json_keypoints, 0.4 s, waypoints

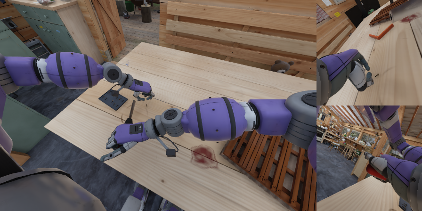R 191 200 94, -40 43 -81, -37 73 57, 0, tips 66 95 79, 22 49 86, 5 44 80, -12 41 73. L 460 238 37, 4 -5 -100, -58 81 -6, 1, tips 17 -35 106, 19 -59 108, 6 -43 74, -10 -40 66. Base. Head 25 55. Camera 167 30 489, 52 24 -82, 42 -91 0
{"right": {"points": [239.3, 147.9, 190.4, 194.7, 192.3, 87.8, 187.4, 207.0, 99.2], "thumb": [66.3, 94.9, 78.9], "index": [21.7, 48.8, 86.3], "middle": [4.7, 43.7, 80.1], "ring": [-11.7, 41.3, 73.4]}, "left": {"points": [455.6, 243.6, 156.5, 454.2, 246.3, 36.1, 466.3, 229.4, 37.3], "thumb": [17.4, -35.3, 106.1], "index": [18.5, -58.7, 108.0], "middle": [6.2, -43.4, 74.0], "ring": [-10.2, -40.1, 65.7]}, "base": [0.0, 0.0, 0.000], "head": [0.429, 0.960]}

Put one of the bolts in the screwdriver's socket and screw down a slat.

{"right": {"points": [239.0, 147.9, 191.3, 194.9, 192.1, 88.4, 187.5, 206.8, 99.8], "thumb": [63.6, 96.2, 79.4], "index": [21.7, 47.2, 80.5], "middle": [4.8, 44.3, 73.5], "ring": [-11.7, 41.6, 68.6]}, "left": {"points": [452.7, 241.2, 140.9, 451.5, 243.9, 20.5, 463.6, 227.1, 21.8], "thumb": [17.5, -35.5, 106.1], "index": [18.3, -58.8, 107.4], "middle": [6.2, -43.6, 74.0], "ring": [-10.2, -40.2, 65.2]}, "base": [-0.1, 0.0, 0.000]}
